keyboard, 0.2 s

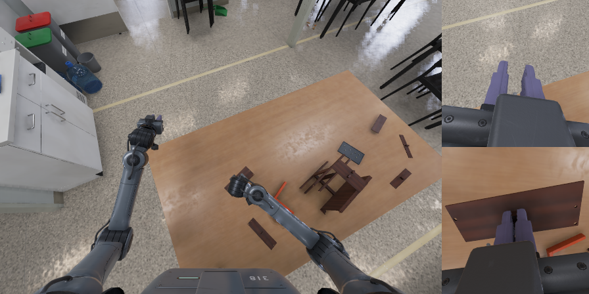R 99 809 125, 15 96 25, 70 -28 65, 7. L -316 619 404, -11 57 82, 99 17 1, 22. Base. Head 0 68. Camera 943, 0 93 38, 100 0 0

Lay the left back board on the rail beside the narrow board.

R> d38 r7 w21 i2 e3 l1 x7
